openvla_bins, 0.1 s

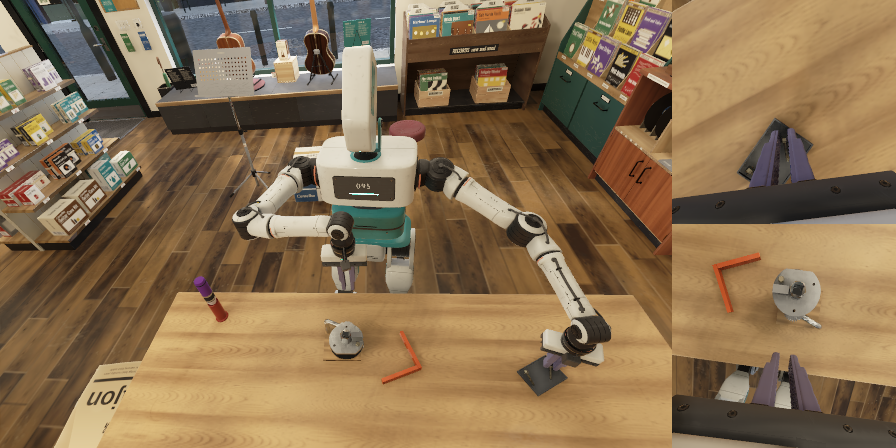R 39 194 1011, 10 73 68, -99 3 12, 16. L 649 421 955, 15 65 75, 92 20 -35, 13. Base. Camera 1038, -10 -73 -67

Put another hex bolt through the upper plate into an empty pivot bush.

128 128 128 128 128 128 32 128 127 127 128 128 128 0 128 128 128
